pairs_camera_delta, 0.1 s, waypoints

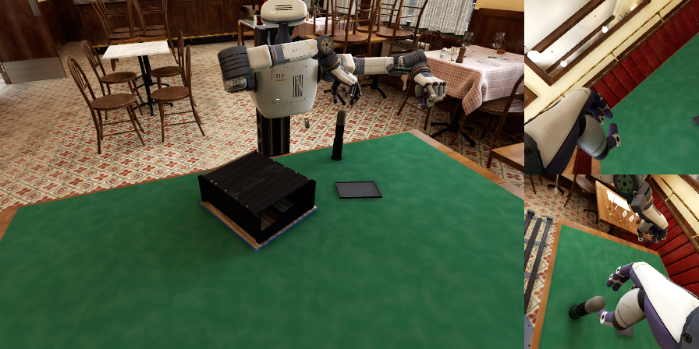R 314 -283 1178, 2 81 58, 98 11 -19, 45, tips 15 17 124, 24 76 125, 7 77 125, -10 40 66, -21 39 59. L 567 -224 1057, 5 100 5, 0 -5 100, 2, tips 18 -35 107, 18 -60 108, 6 -43 74, -10 -41 66, -21 -39 59. Base. Camera 1441, -4 -83 -55

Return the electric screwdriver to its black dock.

done
